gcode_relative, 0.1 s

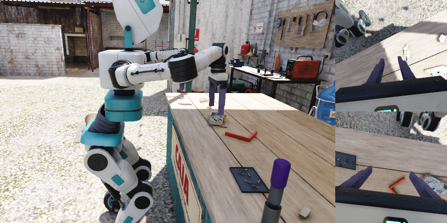R 476 -225 187, 5 0 -100, 0 100 0, 128. L 418 391 143, -1 0 -100, 29 96 -1, 46. Base. Camera 146 -1168 479, 11 94 -31, 99 -10 3

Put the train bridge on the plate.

T2 G91 G1 X8.7 Y15.8 Z-15.0 A-0.2 B0.0 C-1.7 S46.1
